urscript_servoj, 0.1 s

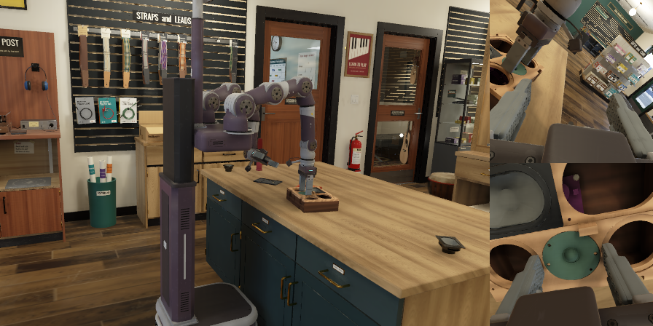R joints -4 70 -4 107 0 8 17, 438 -161 74, -1 0 -100, -21 -98 0, 69. L joints 16 71 31 83 -107 -89 25, 355 55 184, -1 -100 0, -87 1 50, 89. Torso joints 811. Base. Camera -633 -1663 554, 44 88 -19, 90 -44 3
servoj([-0.0751, 1.2193, -0.0682, 1.8590, -0.0049, 0.1336, 0.2897]) # right
rq_move(67) # right
servoj([0.2874, 1.2399, 0.5394, 1.4519, -1.8648, -1.5508, 0.4412]) # left
rq_move(14) # left
set_torso([0.811])
set_base([0.000, 0.000, 0.0000])

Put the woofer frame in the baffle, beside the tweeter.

servoj([-0.0780, 1.1567, -0.0713, 1.9006, -0.0085, 0.1572, 0.2957]) # right
servoj([0.3513, 1.1898, 0.5555, 1.5064, -1.8433, -1.4655, 0.4626]) # left
rq_move(15) # left
set_base([0.000, 0.000, 0.0002])
